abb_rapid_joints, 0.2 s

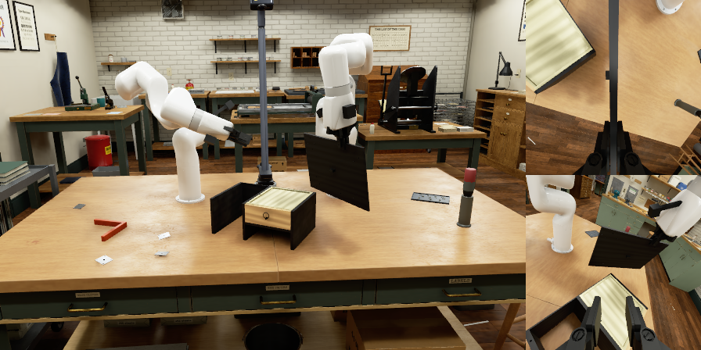R joints 66 -42 -49 147 44 47 -123, 389 -95 323, -2 91 -41, 91 18 36, 32. L joints 34 1 -16 98 -7 88 -135, 501 222 332, -8 16 -98, -44 88 18, 7. Camera 1756 -84 585, -96 4 -27, 5 100 -1
T_ROB_R: MoveAbsJ [66.2,-41.6,-49.1,147.0,44.4,46.9,-122.8], vmax, fine, tool0;
T_ROB_R: g_MoveTo 31.5;
T_ROB_L: MoveAbsJ [34.0,1.1,-16.5,97.7,-7.1,88.3,-135.4], vmax, fine, tool0;
T_ROB_L: g_MoveTo 7.0;

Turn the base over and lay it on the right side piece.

T_ROB_R: MoveAbsJ [75.7,-43.0,-60.1,149.2,57.9,44.2,-128.2], vmax, fine, tool0;
T_ROB_L: MoveAbsJ [34.4,-3.1,-15.7,98.2,-2.4,86.3,-139.1], vmax, fine, tool0;
T_ROB_L: g_MoveTo 0.3;
